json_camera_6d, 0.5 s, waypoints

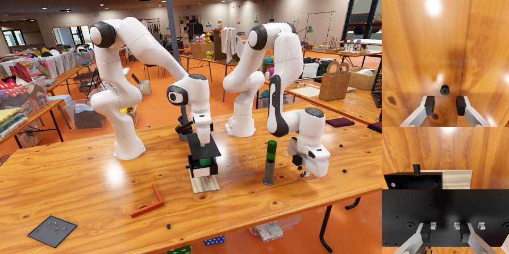R 46 58 933, 8 90 43, -14 -42 90, 42. L 502 193 946, 7 90 43, 24 40 -88, 32. Camera 651, -7 -90 -43
{"right": {"position": [0.046, 0.058, 0.933], "rotation": [-0.988, 0.126, -0.090, -0.136, -0.417, 0.899], "gripper": 0.042}, "left": {"position": [0.502, 0.193, 0.946], "rotation": [0.968, -0.166, 0.187, 0.239, 0.403, -0.884], "gripper": 0.032}}

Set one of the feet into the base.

{"right": {"position": [0.035, 0.085, 0.944], "rotation": [-0.988, 0.125, -0.089, -0.133, -0.416, 0.900], "gripper": 0.032}, "left": {"position": [0.503, 0.207, 0.953], "rotation": [0.968, -0.167, 0.186, 0.239, 0.401, -0.884], "gripper": 0.031}}
